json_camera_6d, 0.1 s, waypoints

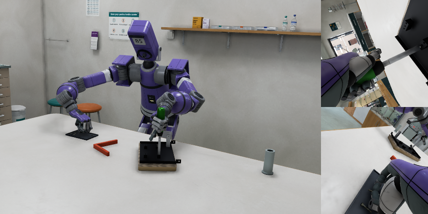R -414 145 1737, 1 98 20, 93 6 -36, 0, tips 18 40 106, 19 52 107, 6 44 66, -10 42 59. L 27 105 1310, 48 52 -70, 87 -16 47, 0, tips 65 -95 79, 21 -30 72, 5 -28 60, -11 -25 55. Base. Camera 1324, 4 -97 -23
{"right": {"position": [-0.414, 0.145, 1.737], "rotation": [0.367, -0.194, 0.910, 0.930, 0.065, -0.361], "gripper": 0.000, "thumb": [0.018, 0.040, 0.106], "index": [0.019, 0.052, 0.107], "middle": [0.006, 0.044, 0.066], "ring": [-0.010, 0.042, 0.059]}, "left": {"position": [0.027, 0.105, 1.310], "rotation": [-0.132, 0.838, 0.530, 0.865, -0.163, 0.474], "gripper": 0.000, "thumb": [0.065, -0.095, 0.079], "index": [0.021, -0.030, 0.072], "middle": [0.005, -0.028, 0.060], "ring": [-0.011, -0.025, 0.055]}, "base": [0.000, 0.000, 0.000]}

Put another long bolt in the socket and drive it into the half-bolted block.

{"right": {"position": [-0.414, 0.145, 1.737], "rotation": [0.366, -0.195, 0.910, 0.930, 0.064, -0.361], "gripper": 0.000, "thumb": [0.018, 0.042, 0.104], "index": [0.020, 0.050, 0.106], "middle": [0.006, 0.044, 0.067], "ring": [-0.010, 0.041, 0.060]}, "left": {"position": [0.027, 0.106, 1.311], "rotation": [-0.126, 0.841, 0.527, 0.865, -0.166, 0.473], "gripper": 0.000, "thumb": [0.065, -0.095, 0.080], "index": [0.021, -0.031, 0.067], "middle": [0.005, -0.032, 0.059], "ring": [-0.011, -0.029, 0.051]}, "base": [0.000, 0.000, 0.000]}
